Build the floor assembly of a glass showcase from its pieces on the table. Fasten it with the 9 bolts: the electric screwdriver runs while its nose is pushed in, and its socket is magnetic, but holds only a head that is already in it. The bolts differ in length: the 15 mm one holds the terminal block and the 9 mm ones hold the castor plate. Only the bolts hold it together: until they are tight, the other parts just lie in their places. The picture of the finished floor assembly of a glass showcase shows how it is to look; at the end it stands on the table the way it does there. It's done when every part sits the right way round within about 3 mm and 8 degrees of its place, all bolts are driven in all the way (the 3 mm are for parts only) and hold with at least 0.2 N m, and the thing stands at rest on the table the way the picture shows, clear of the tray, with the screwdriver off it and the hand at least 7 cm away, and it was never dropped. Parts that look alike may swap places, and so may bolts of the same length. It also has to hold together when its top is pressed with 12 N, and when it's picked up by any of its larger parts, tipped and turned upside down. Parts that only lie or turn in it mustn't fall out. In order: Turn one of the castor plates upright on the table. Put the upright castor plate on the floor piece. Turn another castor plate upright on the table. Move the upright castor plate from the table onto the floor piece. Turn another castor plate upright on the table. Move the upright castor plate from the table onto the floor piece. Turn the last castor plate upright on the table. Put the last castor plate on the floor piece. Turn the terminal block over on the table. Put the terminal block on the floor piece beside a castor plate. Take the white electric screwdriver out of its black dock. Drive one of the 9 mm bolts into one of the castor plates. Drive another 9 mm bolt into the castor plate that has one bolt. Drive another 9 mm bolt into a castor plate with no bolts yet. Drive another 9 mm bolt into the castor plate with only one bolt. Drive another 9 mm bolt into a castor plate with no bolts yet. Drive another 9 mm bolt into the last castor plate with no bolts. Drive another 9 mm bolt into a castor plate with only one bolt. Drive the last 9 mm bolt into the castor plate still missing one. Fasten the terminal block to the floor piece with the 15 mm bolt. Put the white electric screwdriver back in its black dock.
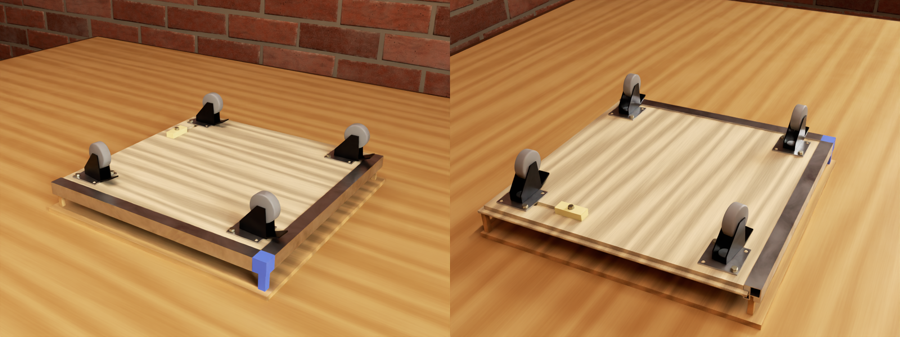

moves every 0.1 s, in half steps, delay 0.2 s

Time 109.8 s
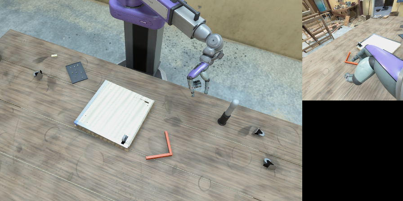C558 R569707393524563426403517483025t515517622i515578623m506536587r491531578l482532571e568674457

hold
hold
hold
R498498502
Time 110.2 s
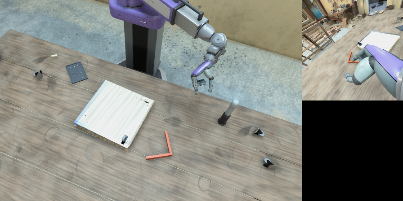C558 R571707394522556421403520487025t515517622i515578623m506536587r491531578l482532571e570675458

hold
B500502500
B501509500
B502518500
B503528500
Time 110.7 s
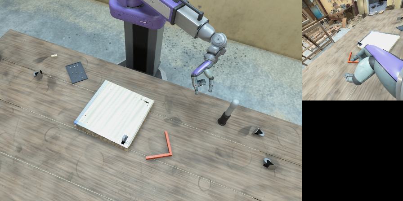C558 R572706394522556421403520487025t515517622i515578623m506536587r491531578l482532571e571675458

B503537500
B504545501
B505552501
B506558500
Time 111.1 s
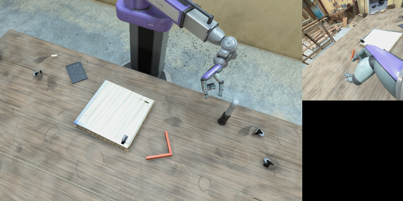C558 R587706387523557421403520486025t515517622i515578623m506536587r491531578l482532571e585675451

B506562500
B506566501
B506567501
B507569501
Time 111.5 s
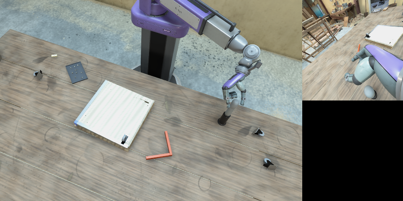C558 R611707375523557421403520486025t515517622i515578623m506536587r491531578l482532571e609675439

B507567501
B506564500
B505561500
B505555501
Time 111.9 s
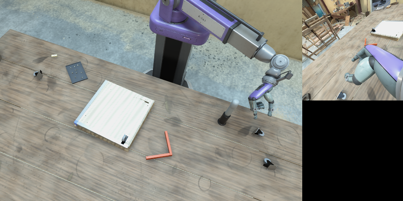C558 R638707362523557421403520486025t515517622i515578623m506536587r491531578l482532571e636674427

B505548501
B504541500
B503533500
B502524500
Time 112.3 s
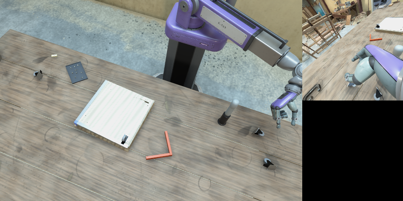C558 R658707353523557421403520486025t515517622i515578623m506536587r491531578l482532571e656674417

B501514500
hold
hold
hold
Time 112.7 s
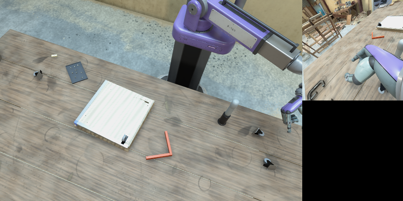C558 R664706350523557421403520486025t515517622i515578623m506536587r491531578l482532571e662674415

hold
hold
hold
hold
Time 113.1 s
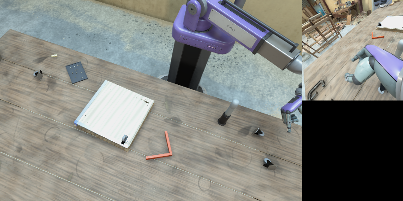C558 R664706350523557421403520486025t515517622i515578623m506536587r491531578l482532571e662675414

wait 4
R498502502
R498516502502500502500
R496536500506500504500
R492560499507500507500
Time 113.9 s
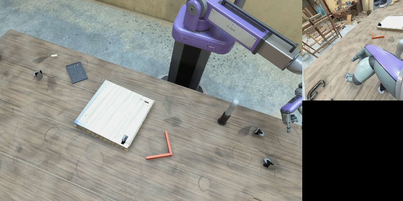C558 R664708350522557421403519486025t515517622i515578623m506536587r491531578l482532571e662676414

R490580499509500509500
R494590499511500511500
R496596498513500511500
R498598500513500509500
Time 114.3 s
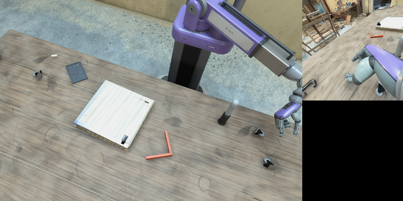C558 R662725350519563425402514487025t515517622i515578623m506536587r491531578l482532571e663688412

R498596500513500509500
R496598502511500509500
R494598501511500509500
R496594506511500509500
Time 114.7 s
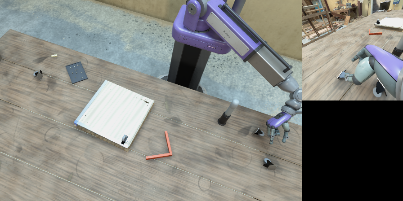C558 R662746350514571431401507488025t515517622i515578623m506536587r491531578l482532571e666705409

R497582508511500509500
R498558506507500507500
R498536504506500502500
R498518502
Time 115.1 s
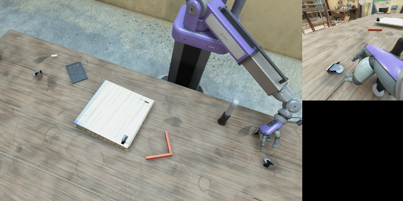C558 R661764351509576436401502488025t515517622i515578623m506536587r491531578l482532571e668719407

hold
hold
hold
hold
hold
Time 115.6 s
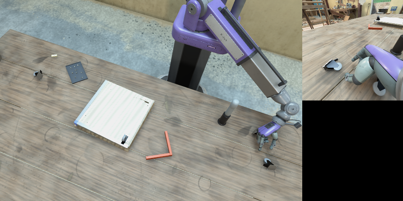C558 R661767351509577437401502488025t515517622i515578623m506536587r491531578l482532571e668721406

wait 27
R500498498500500502500
R501496488500502504500
R504496476498502506500
R509498463497502510500
R512502455497502510500
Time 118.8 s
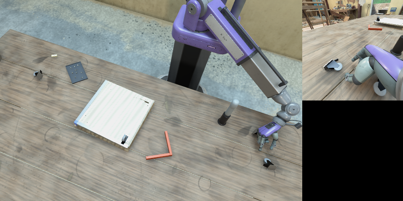C558 R661766349507577437401500489025t515517622i515578623m506536587r491531578l482532571e670721404

R508512458497502508500
R503520466
R498522478
R497520484
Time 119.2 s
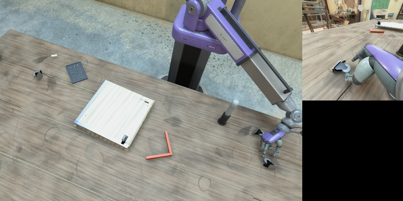C558 R663768340501576435401493491025t515517622i515578623m506536587r491531578l482532571e674726395

R499514490
R498508496
R498504500
hold
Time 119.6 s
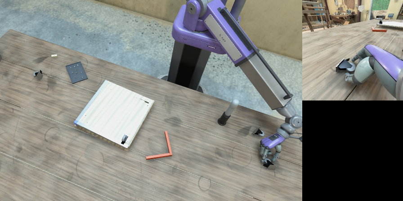C558 R663772337501576435401493491025t515517622i515578623m506536587r491531578l482532571e674729393

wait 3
Rt500503500i500504500
Rt500505500i500502500
Rt500505500
Rt500504500
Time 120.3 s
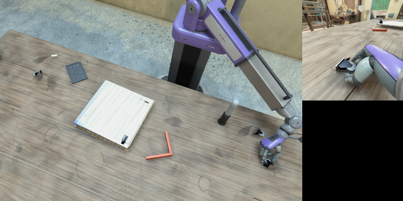C558 R663773337501576435401493491024t515518622i515579623m506537587r491531578l482532571e674729393

Rt500503500
Rt500503500
Rt500503500i500505500
Rt500503500
Rt500503500
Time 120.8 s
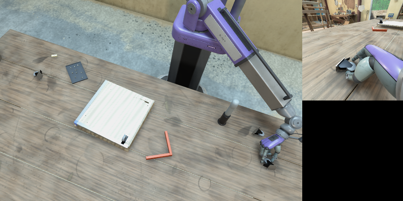C558 R663773337501576435401493491019t515524622i515580623m506537587r491531578l482532571e674729393

Rt500503500
Rt500504500
hold
Rt500503500
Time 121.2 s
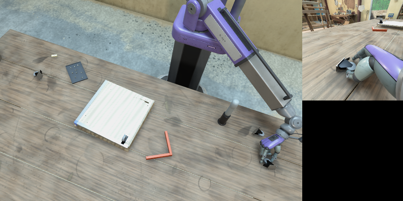C558 R663773337501576435401493491018t515527622i515584623m506537587r491531578l482532571e674729393

Rt500503500
Rt500499500i500499500
Rt500506498i500492501m500499499r500499498l500500499
Rt501513495i501484500m500498496r500499496l501499497
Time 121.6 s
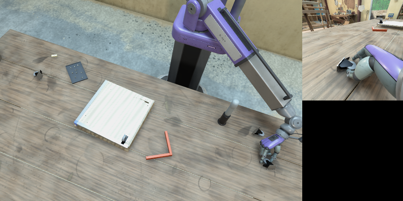C558 R663773337501576435401493491015t515530622i515584623m506537587r491531578l482532571e674729393

Rt502520492i502478498m500498496r500499496l502499496
Rm500498496r500499496l502499496
Rm500498496r500499496l502499496
Rt502521493i501478496m500498496r500499496l501499496
